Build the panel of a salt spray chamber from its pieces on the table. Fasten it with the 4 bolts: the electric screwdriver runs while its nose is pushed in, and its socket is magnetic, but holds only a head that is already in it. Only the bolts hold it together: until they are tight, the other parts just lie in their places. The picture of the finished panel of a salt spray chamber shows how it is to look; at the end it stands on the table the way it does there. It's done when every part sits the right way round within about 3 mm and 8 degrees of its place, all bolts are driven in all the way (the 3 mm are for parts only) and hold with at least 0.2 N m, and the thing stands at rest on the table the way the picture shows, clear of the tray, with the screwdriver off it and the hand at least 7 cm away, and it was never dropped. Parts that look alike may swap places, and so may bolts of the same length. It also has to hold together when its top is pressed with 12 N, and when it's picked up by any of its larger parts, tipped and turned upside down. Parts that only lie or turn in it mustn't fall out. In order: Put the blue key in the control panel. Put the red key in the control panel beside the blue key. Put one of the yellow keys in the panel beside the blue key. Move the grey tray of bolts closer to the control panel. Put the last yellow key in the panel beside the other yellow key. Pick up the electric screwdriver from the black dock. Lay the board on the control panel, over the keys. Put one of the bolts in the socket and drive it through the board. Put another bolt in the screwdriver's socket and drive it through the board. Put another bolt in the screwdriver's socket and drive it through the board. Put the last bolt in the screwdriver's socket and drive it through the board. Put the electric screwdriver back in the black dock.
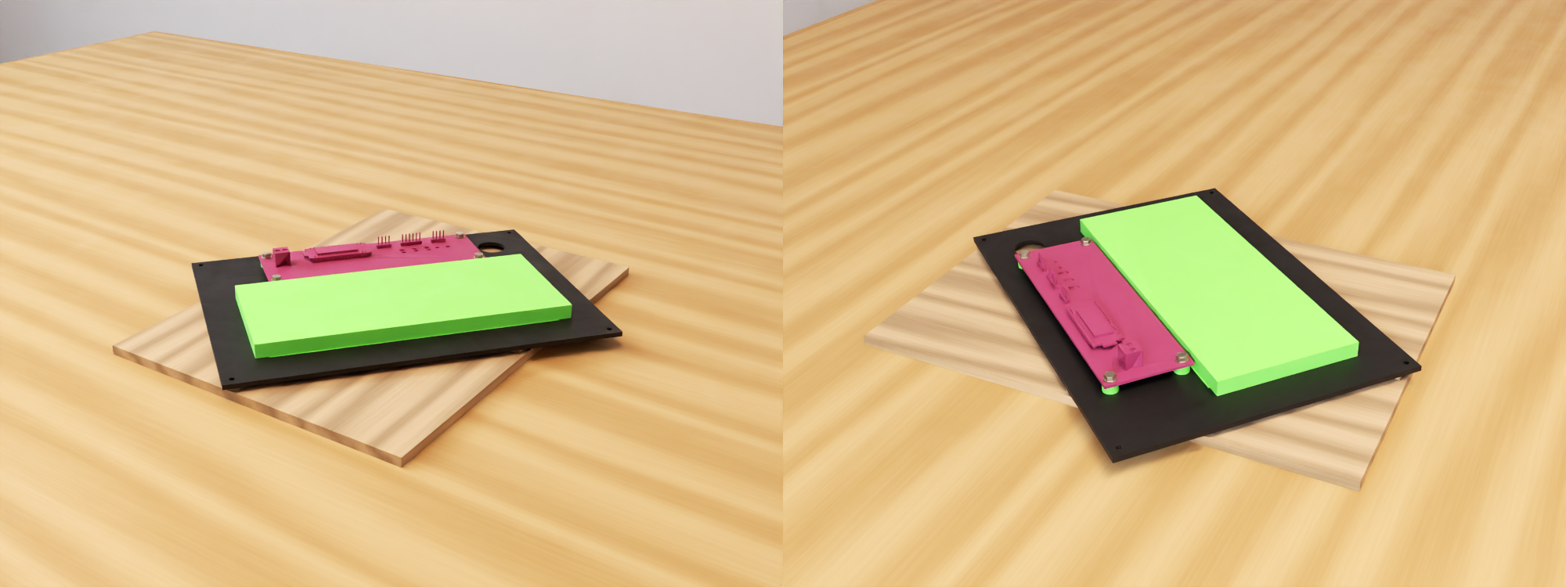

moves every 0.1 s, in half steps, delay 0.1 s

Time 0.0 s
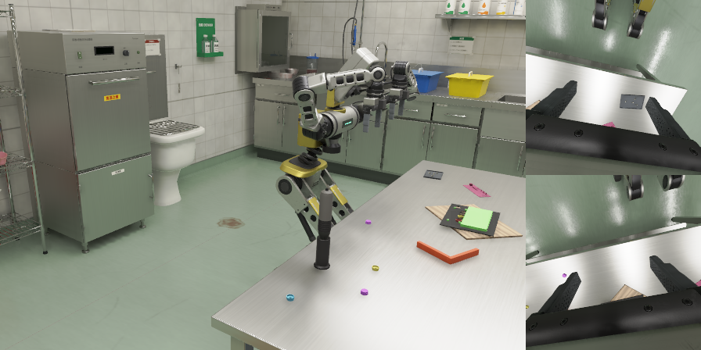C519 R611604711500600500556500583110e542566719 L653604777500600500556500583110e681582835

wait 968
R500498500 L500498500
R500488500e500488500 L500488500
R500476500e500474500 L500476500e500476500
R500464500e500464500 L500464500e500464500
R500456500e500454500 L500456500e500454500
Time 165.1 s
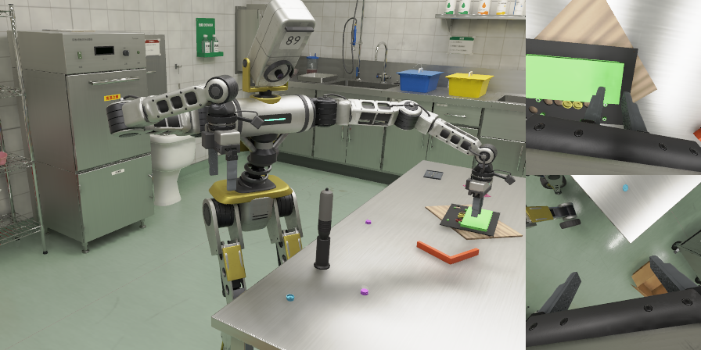C519 R481595513500600500544500410110e417563538 L689659626500600499438500421027e630579658

hold
R500500500
hold
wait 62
R500500500500500500460
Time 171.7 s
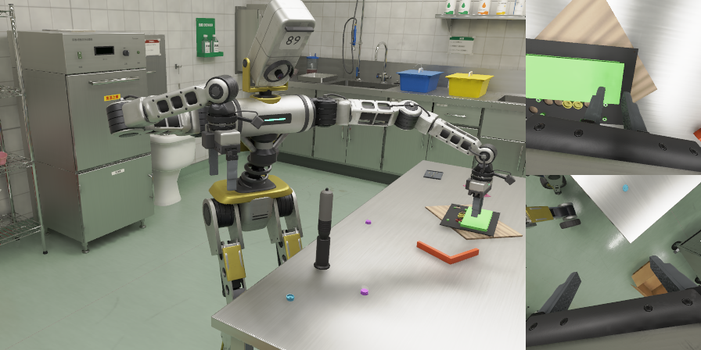C519 R481595513500600500544500410110e417563538 L689659626500600499438500421027e630579658

R503506499500500500460
R510516500500498500460
R523532499500496500460
R537550499500494500500
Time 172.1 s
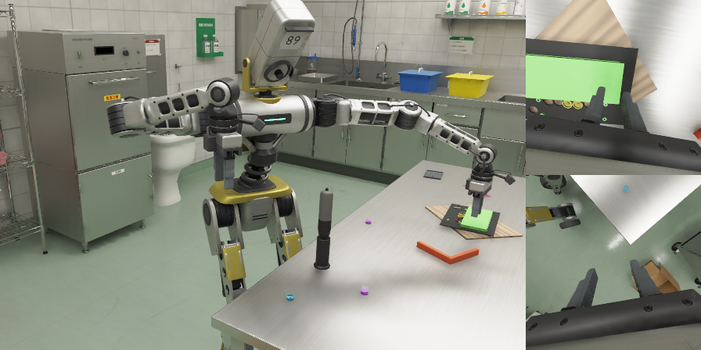C519 R482597513500600500545500411038e418564538 L689659626500600499438500421027e630579658

R546566500500492500500
R550576500500492500500
R553580500500492500500
R554584498500490500500
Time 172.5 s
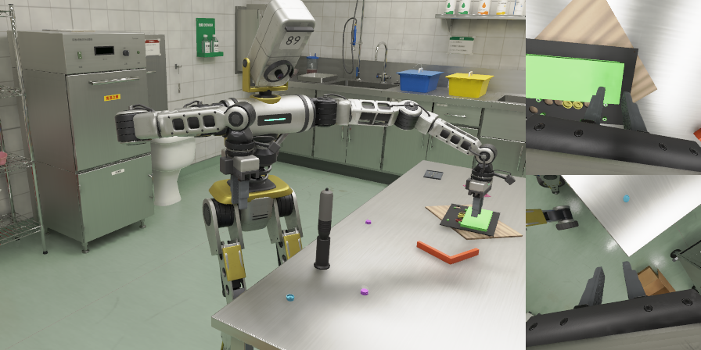C519 R492612513499600500550501413030e423567534 L689659626500600499438500421027e630579658

R556584497498490499500
R557584498498492499500e547524481
R558582496498492499500
R558582496500490500500
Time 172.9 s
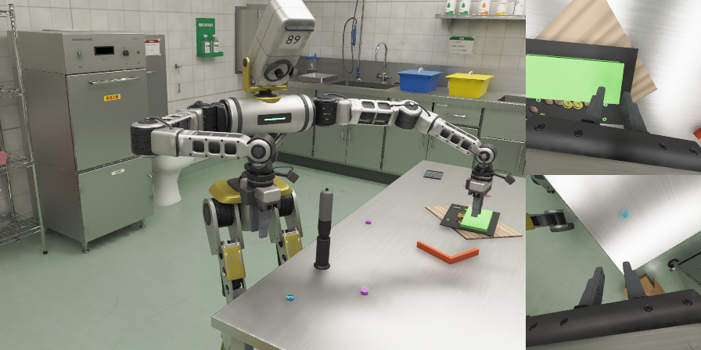C519 R505630512499600500555500417030e433573530 L689659626500600499438500421027e630579658

R557582498501490498500
R556580497499490497500
R553582497498490499500
R554582498500492500500
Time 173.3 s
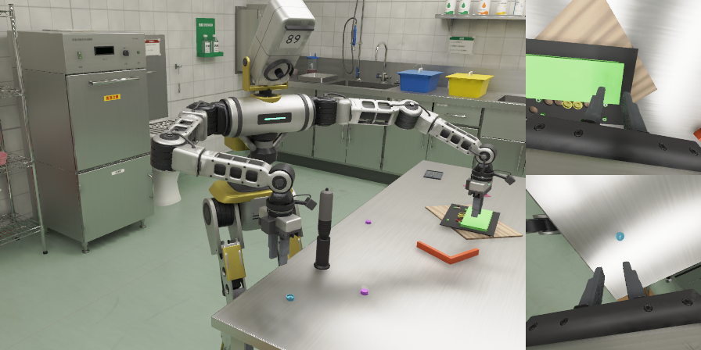C519 R517648512500600500562500421030e446581527 L689659626501600499438500421027e630578658

R544572499500494500500
R528558498498496499500
R513540499498498499500
R503524499
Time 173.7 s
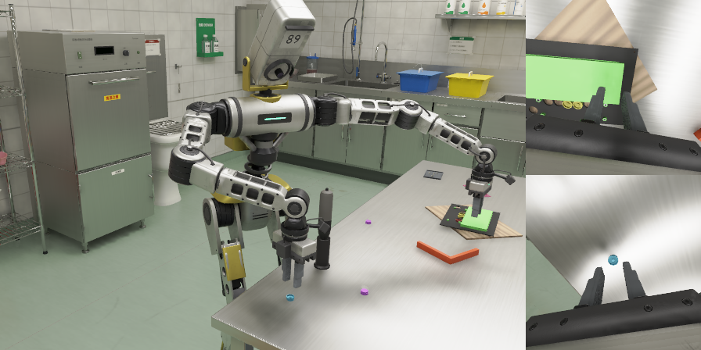C519 R525664512499600500565501424030e458590528 L689659626500600499438500421027e630578658

R500512500
hold
hold
hold
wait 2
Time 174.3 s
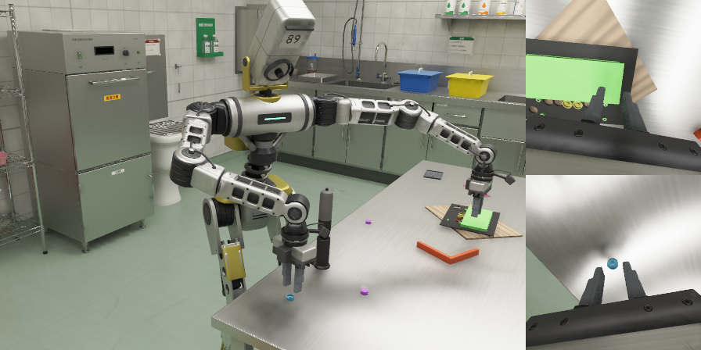C519 R525665512499600500565500424030e458591528 L689659626500600499438500421027e630578658

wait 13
R500502500
R498510499
R496518499
R496526499
R496528499
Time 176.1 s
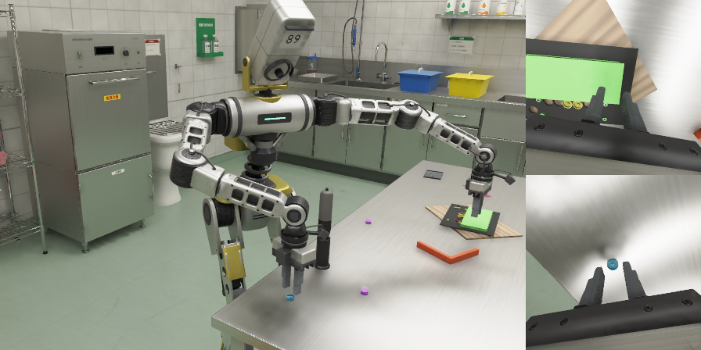C519 R525667512499600500565500424030e458592528 L689659626500600499438500421027e630578658

R497522501
R498512499
hold
hold
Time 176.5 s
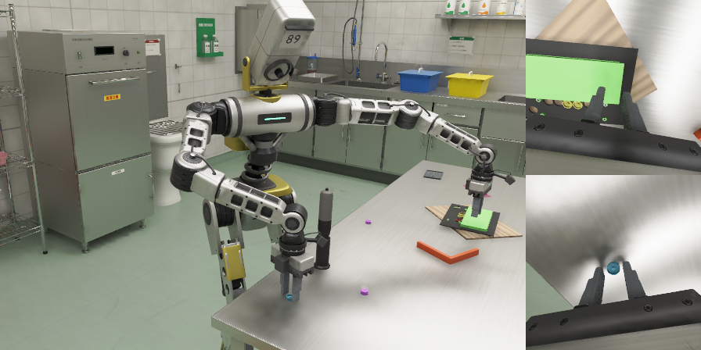C519 R524672511499600500565500424030e458594529 L689659626500600499438500421027e630578658

R502500501500500500497
hold
R500500500500500500497
hold
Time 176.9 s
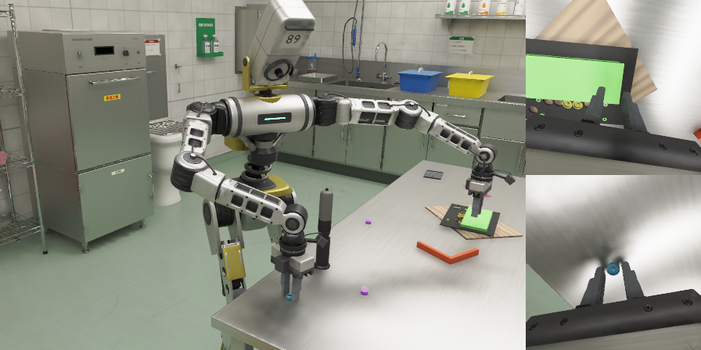C519 R524672511499600500565500424024e458594529 L689659626500600499438500421027e630578658

R500500500500500500497
hold
R500500500500500500497
hold
hold
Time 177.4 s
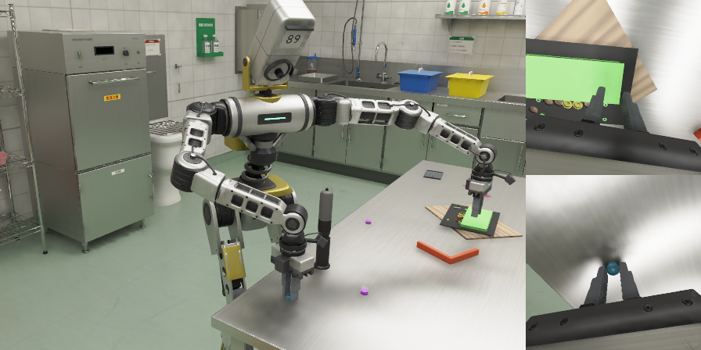C519 R524672511499600500565500424020e458594529 L689659626500600499438500421027e630578658

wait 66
L500500500500500500503
R500494500 L493500493
R500486500 L482500483500502500500
R498470499 L462500467500504500500
R494454498 L443502452500506500500
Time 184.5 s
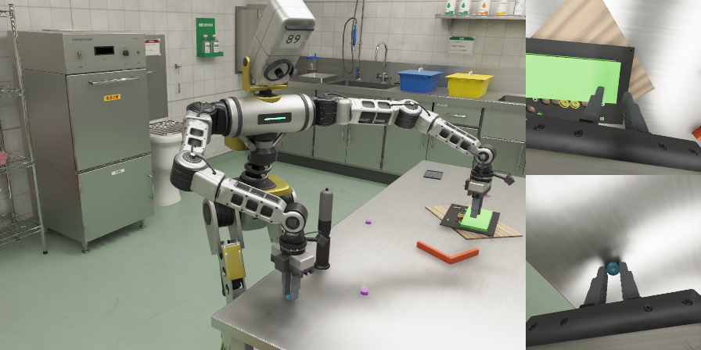C519 R524670511499600500565500424020e457593528 L687659623500600500437500422030e629577660

R478438490500504500500 L431502441500508500500
R462428481500510500500 L425500437500508500500
R450422478500512500500 L424500431500510500500
R443424478500512500500 L425504429499510502500
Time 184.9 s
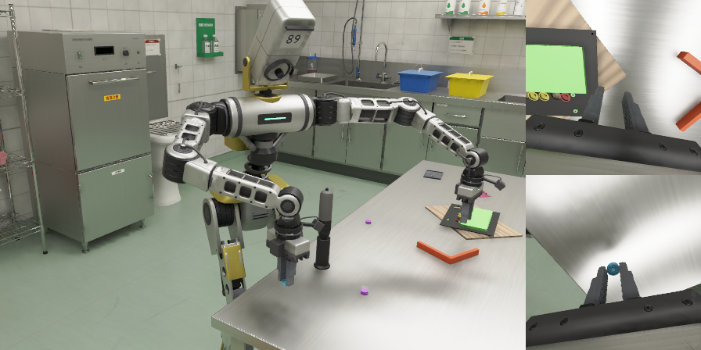C519 R519658509500600500562500422020e452587527 L674659612501600500434500425030e629576662

R441426477502512501500 L426504428499508502500
R442426475502512501500 L426500428500508500500
R445426474500514500500e454460510 L421498427500510500500
R445428477500514500500 L419500430500510500500e502492455
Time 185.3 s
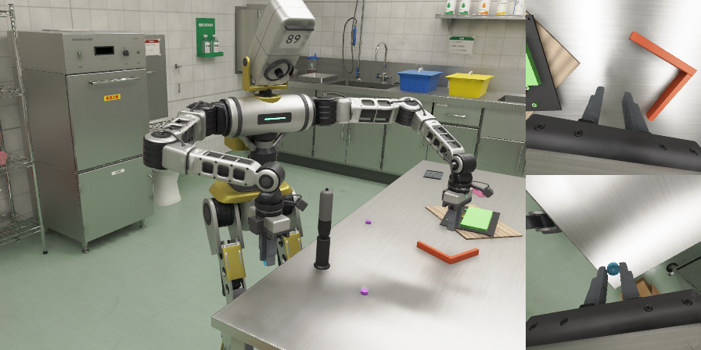C519 R507641504500600500555500416020e440580528 L658660596501600500429500430030e630576656

R447432478500512500500 L417502429500508500500
R452438482502510501500 L417502427499508502500
R464450485502508501500 L417496427499510502500e495494436
R477470491 L418500432500510500500
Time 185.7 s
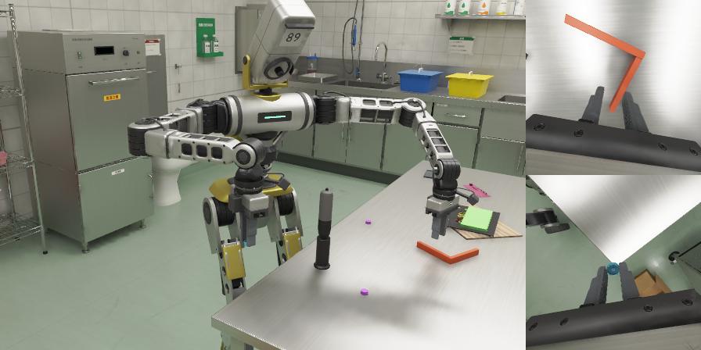C519 R496626499500600500547500412020e431573531 L640660580501600499424500435030e630575645

R489486495499502502500 L418500432500508500500
L421502432500508500500
L422502430500510500500e477498424
L425504429499510502500
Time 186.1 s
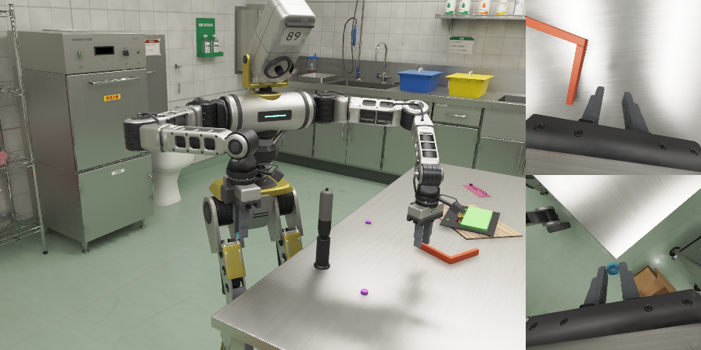C519 R493622498499600500545500411020e429571531 L620660563501600500419501441030e626574626

L425504429499508502500
L422502430500508500500
L419498430500510500500
L419498435500510500500e452504429
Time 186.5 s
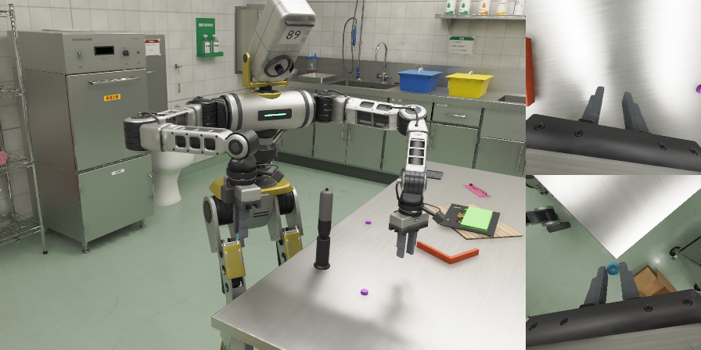C519 R493622498499600500545500411020e429571531 L606660550501600500416500446030e620576614

L420500433500508500500
L421500427498508499500
L421500427497508501500
L425504432499508502500
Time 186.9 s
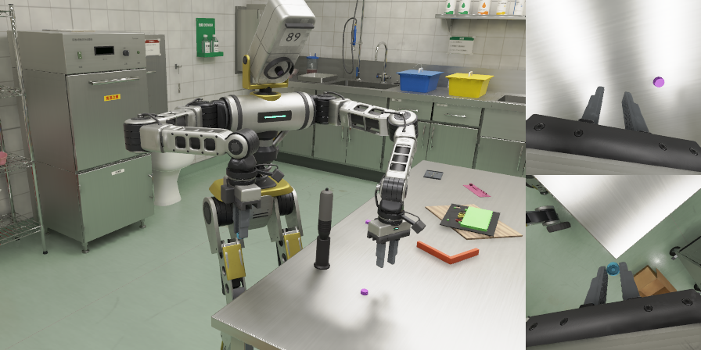C519 R493622498499600500545500411020e429572531 L588660534501600500412501452030e608578598

L439512444500508500500
L455524460500506500500
L475524476
L494520491
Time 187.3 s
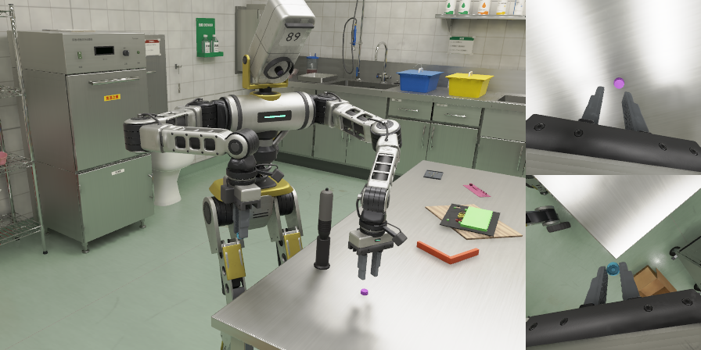C519 R493622498499600500545500411020e429571531 L575663522500600500410500457030e593583587

L501512498
hold
hold
hold
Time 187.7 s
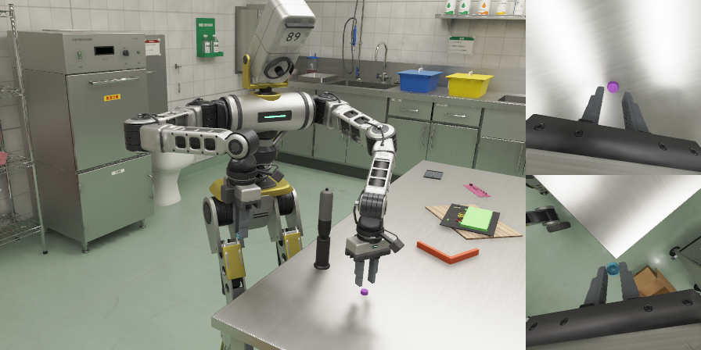C519 R493622498499600500545500411020e429572531 L574666521500600500410500457030e591585586

L503500499
hold
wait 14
L500506500
L500516500
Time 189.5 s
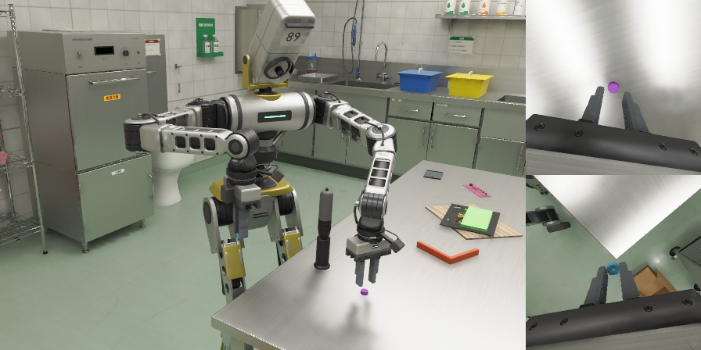C519 R493622498499600500545500411020e429572531 L574666521500600500410500457030e591585586

L502524501
L502526501
L500522500
L501514498
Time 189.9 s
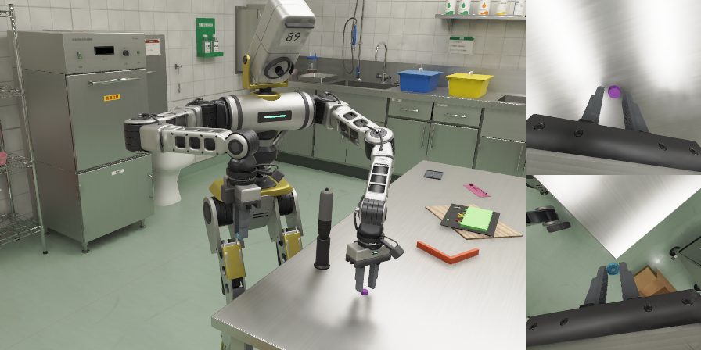C519 R493622498499600500545500411020e429572531 L574671521500600500410500457030e590588586

L500508500
hold
hold
L500498500500500500497
hold
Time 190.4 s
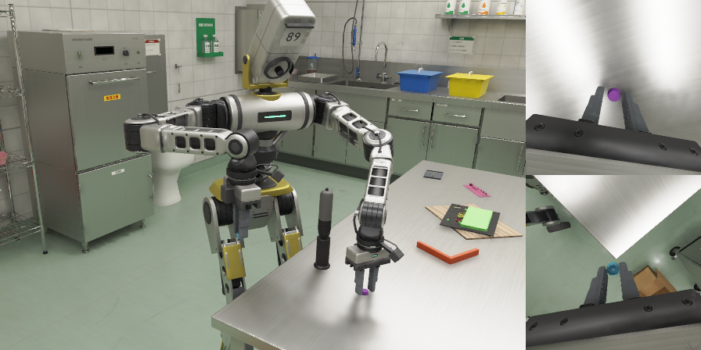C519 R493622498499600500545500411020e429572531 L574672521500600500410500457030e589589586

hold
hold
hold
L500500500500500500497
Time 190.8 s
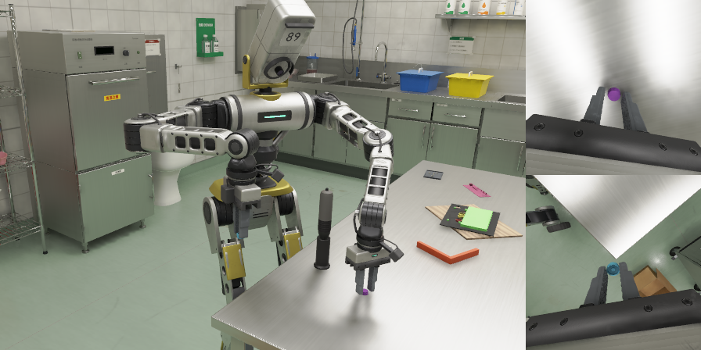C519 R493622498499600500545500411020e429572531 L574672521500600500410500457027e589589586

hold
L500502500500500500497
hold
L500500500500500500497
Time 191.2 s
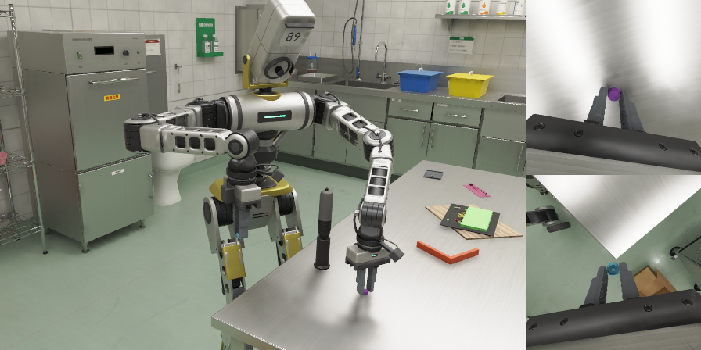C519 R493622498499600500545500411020e429572531 L574672521500600500410500457021e589589586

hold
L500500500500500500497
hold
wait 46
L500494500
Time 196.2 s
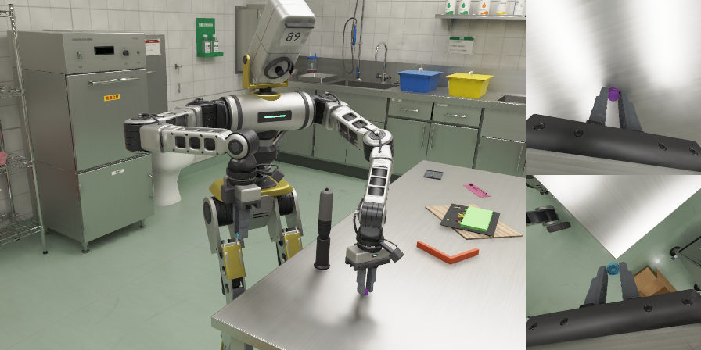C519 R493622498499600500545500411020e429572531 L574672521500600500410500457018e589589586

L500488500
L501476498
L500462500
L498450499
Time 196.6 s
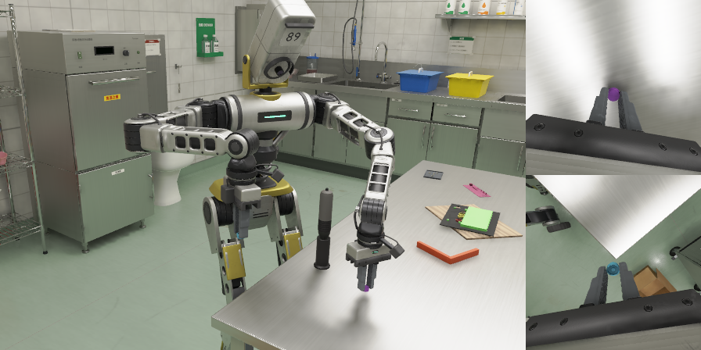C519 R493622498499600500545500411020e429572531 L574669521500600500410500457018e590588586

L498446499
L501456498
L500470500
L499484502
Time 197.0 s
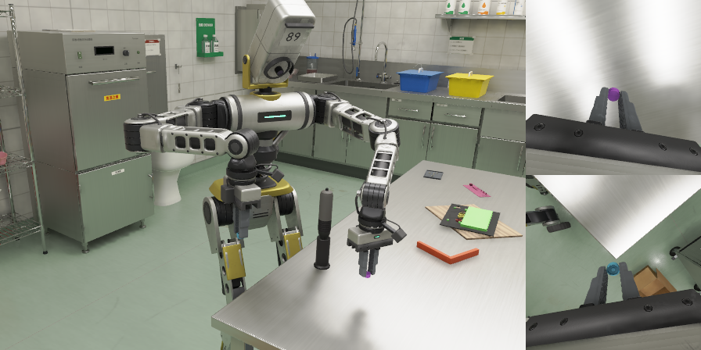C519 R493622498499600500545500411020e429572531 L574658520500600499410500457018e593581586

L500494500
hold
hold
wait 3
R503500499 L502500501 B500500503
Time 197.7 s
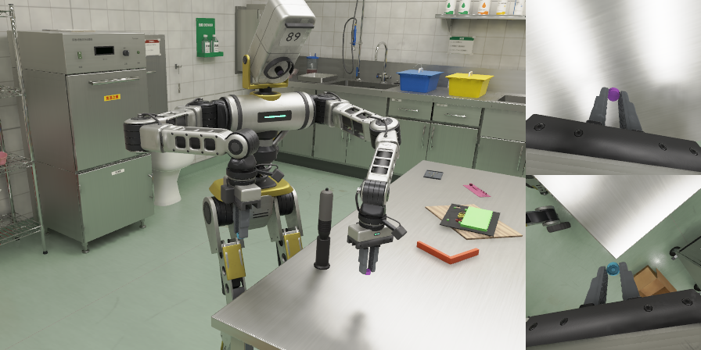C519 R493622498499600500545500411020e429572531 L574657521500600500410500457018e594580587

R507500500 L505500503 B500500507
R514500500500498500500 L513500506500498500500 B500500513
R520500499500496500500 L518500510500496500500 B500500518
R522500500500494500500 L518500512500494500500 B500500523
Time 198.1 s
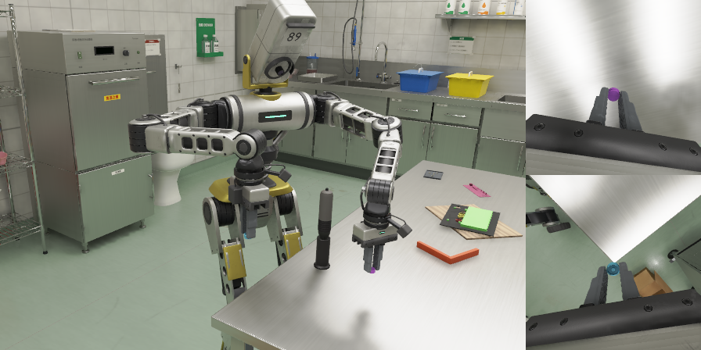C519 R498622498499600500548500412020e433572529 L579657524500600500412500453018e596580589

R522500500500494500500 L518500512 B500500528
R523500501500496500500 L517500514500496500500 B500500533
R523500501500496500500 L519500515500494500500 B500500538
R522500503500496500500 L517500514 B500500542
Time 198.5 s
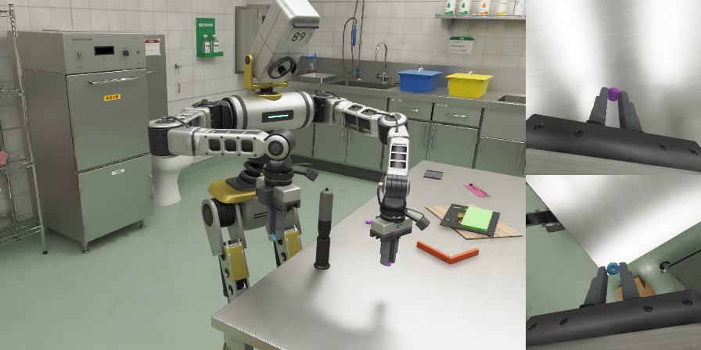C519 R516622499499600500559500419020e446572523 L593657534500600500418500443018e603579600

R521500502498496499500 L516500516500496500500 B500500547
R519500504498496499500 L514500515500496500500 B500500551
R520498506500494500500 L514500515500496500500 B500500556
R518498505 L512500515500496500500 B500500560
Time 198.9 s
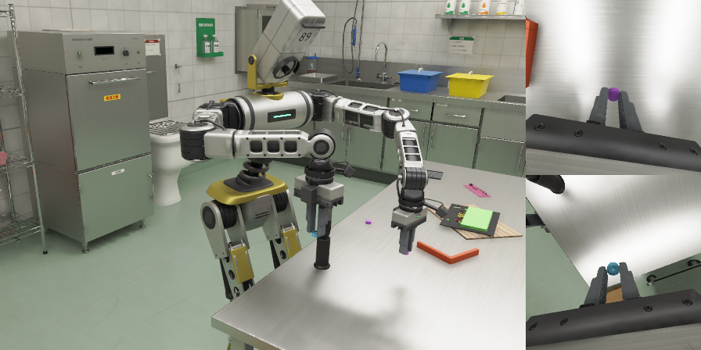C519 R540622504500600499572500431020e466572517 L610657553500600499430500429018e610579618

R518500505500496500500 L512500515500496500500 B500500563
R515500506 L510500514500496500500 B500500566
R514500507500496500500 L508500513 B500500570
R514500507 L507500514500496500500 B500500573
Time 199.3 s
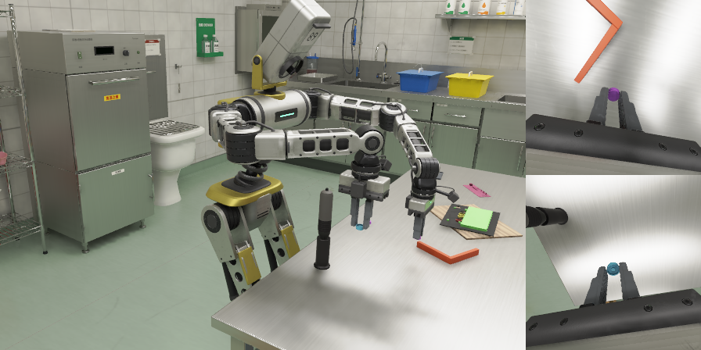C519 R569622516499600500586500449020e494571513 L625657579500600499447500415018e613578643

R512500508500498500500 L505500513 B500500576
R509500508498498499500 L502500511500498500500 B500500578
R509500508498496499500 L502500511 B500500580
R507500507 L502500511502498501500 B500500582
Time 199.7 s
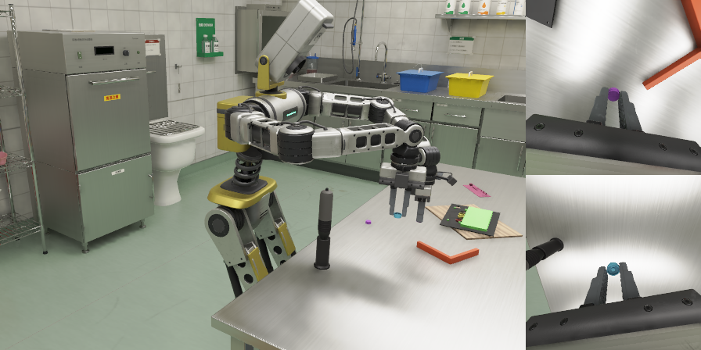C519 R597622537500600499596500472020e524571516 L636657613501600499470500404018e609578671

R505500506 L502500508502498501500 B500500583
R505500506 L500500507500498500500 B500500584
R504498505501498498500 L498500506 B500500585
R502498504 L501500506 B500500586
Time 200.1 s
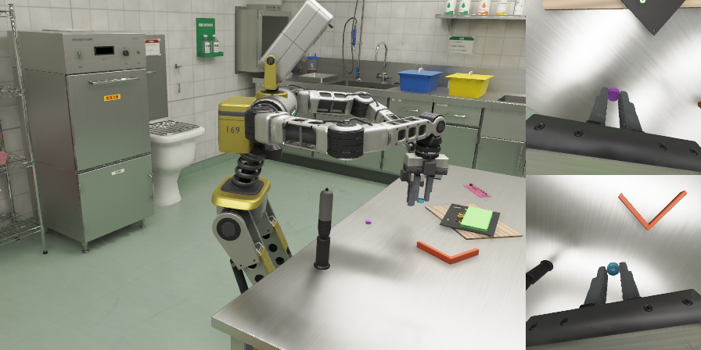C519 R620622567500600499600500498020e555571528 L637657649500600500497500400018e597577699

R502500504 L499498504500498500500 B500500587
B500500587
L499500502 B500500586
L501500498 B500500585
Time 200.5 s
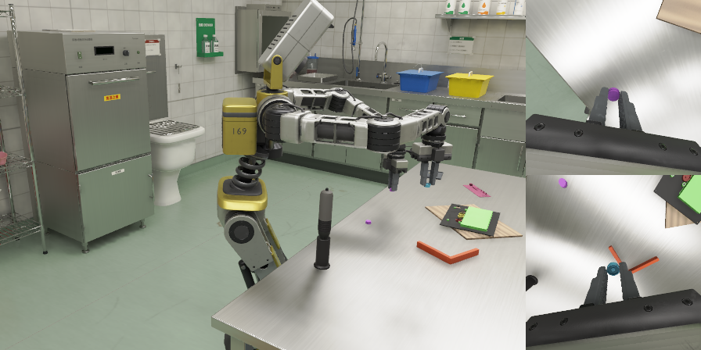C519 R636622606500600500596500528020e588572552 L628657690501600500527500404018e571577728

R498500496 B500500584
R499500494 L501500496502502501500 B500500583
R499500494 L502500494 B500500581
R500500493500502500500 L505500493 B500500579
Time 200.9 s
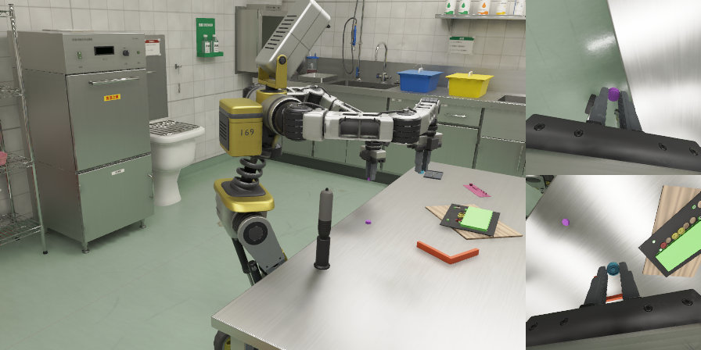C519 R639622636501600500587500549020e602572569 L613657716500600500547500412018e553577739

R500500493 L505500493500502500500 B500500576
R501498491500502500500 L505500493 B500500574
R501498488500502500500 L507500493 B500500572
R501500488500502500500 L508500491500502500500 B500500569
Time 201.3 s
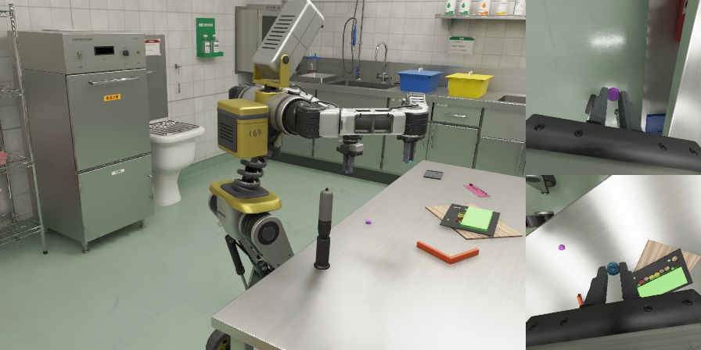C519 R636622666500600500575500566020e615572594 L593657739500600501565500424018e529578748

R503500488500502500500 L508500491 B500500565
R505500486500504500500 L511500491500504500500 B500500561
R505500486 L514500490 B500500557
R506500485500504500500 L514500490500504500500 B500500553
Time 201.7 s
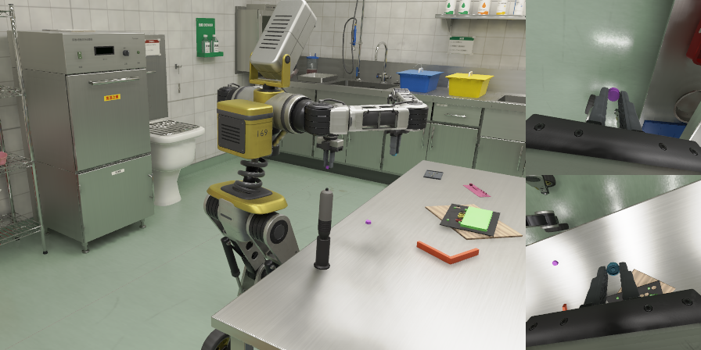C519 R628622691500600500561500580020e622572620 L572657754500600500578500438018e504578750

R507500483 L513500492 B500500549
R507500483500504500500 L514500490500504500500 B500500545
R507500483500504500500 L516500491500504500500 B500500540
R510500482500504500500 L517500492500504500500 B500500536
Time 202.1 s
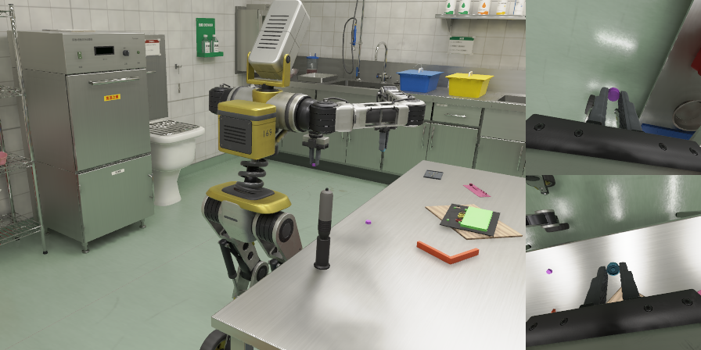C519 R622622704501600500552500585020e624572630 L560657761500600500584500446018e494579748

R510500482500504500500 L518500491500504500500 B500500531
R510500482500504500500 L518500491500504500500 B500500526
R511500481500504500500 L520500492501504498500 B500500520
R514500480500504500500 L521500490500506500500 B500500515
